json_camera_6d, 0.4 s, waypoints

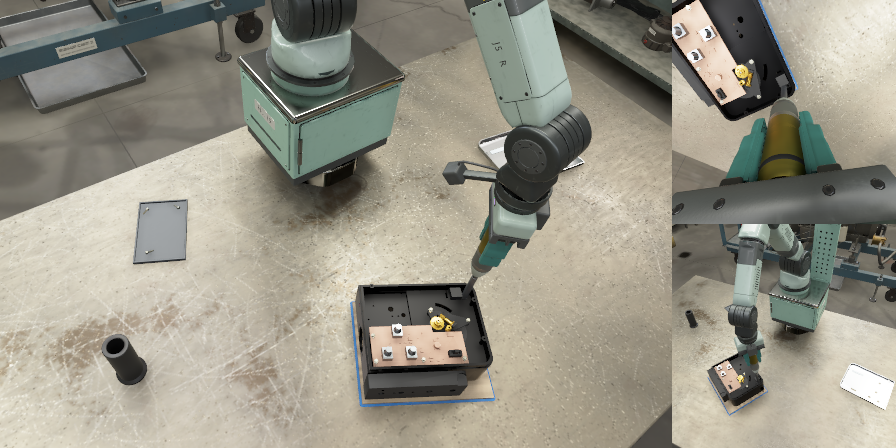R 235 35 762, -4 58 81, 18 -80 58, 33. Camera 829, 8 -60 -80
{"arm": {"position": [0.235, 0.035, 0.762], "rotation": [-0.983, -0.172, 0.072, 0.181, -0.796, 0.577], "gripper": 0.033}}

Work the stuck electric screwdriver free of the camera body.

{"arm": {"position": [0.235, 0.033, 0.761], "rotation": [-0.983, -0.172, 0.072, 0.181, -0.796, 0.577], "gripper": 0.023}}
